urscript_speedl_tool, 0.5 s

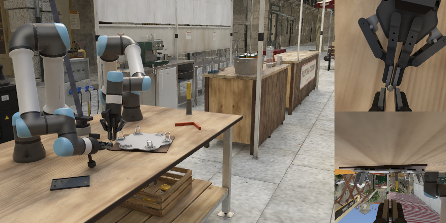R -282 498 1485, 48 26 84, -87 0 50, 3. L -267 461 1517, -7 97 -21, -95 0 30, 12. Camera 576, 0 23 97, 100 2 0

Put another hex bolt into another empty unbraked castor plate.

speedl(in_tool([0.000, 0.000, 0.000, 0.00, 0.00, 0.00]), a=5) # right
rq_move(255) # right
speedl(in_tool([-0.002, -0.001, 0.006, 0.00, 0.00, 0.00]), a=5) # left
rq_move(219) # left
